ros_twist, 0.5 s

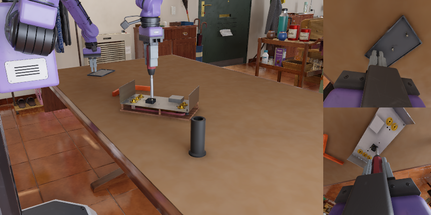R 448 -161 948, 0 0 -100, -5 -100 0, 28. L 429 530 790, 1 3 -100, 95 -30 0, 7. Base. Camera -7 -1072 1155, 45 82 -35, 88 -48 -2

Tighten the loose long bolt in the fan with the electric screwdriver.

right_twist: {linear: {x: 0.000, y: -0.002, z: -0.007}, angular: {x: 0.00, y: 0.00, z: 0.00}}
right_gripper: {position: 0.000}
left_twist: {linear: {x: 0.000, y: 0.000, z: 0.000}, angular: {x: 0.00, y: 0.00, z: 0.00}}
left_gripper: {position: 0.008}
cmd_vel: {linear: {x: 0.000, y: 0.000}, angular: {z: 0.000}}
